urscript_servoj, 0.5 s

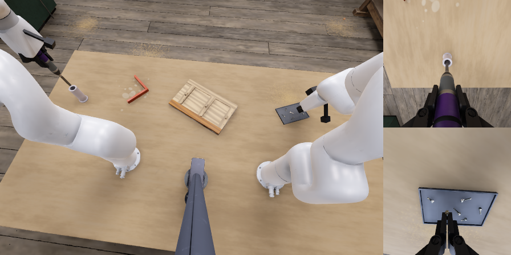R joints 88 3 -113 153 21 25 109, 398 -486 57, 12 6 -99, -45 89 0, 2. L joints 7 -11 -50 116 -9 72 -130, 356 658 281, 0 0 -100, -100 0 0, 29. Camera -100 7 785, 41 5 -91, 12 -99 0
servoj([1.5375, 0.0477, -1.9789, 2.6650, 0.3698, 0.4322, 1.8975]) # right
rq_move(250) # right
servoj([0.1182, -0.1993, -0.8778, 2.0192, -0.1651, 1.2558, -2.2714]) # left
rq_move(171) # left

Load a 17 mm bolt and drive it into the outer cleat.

servoj([1.5297, 0.0515, -1.9865, 2.5858, 0.3325, 0.5992, 1.3352]) # right
rq_move(255) # right
servoj([0.1187, -0.2084, -0.8681, 2.0220, -0.1711, 1.2606, -2.2593]) # left
rq_move(255) # left
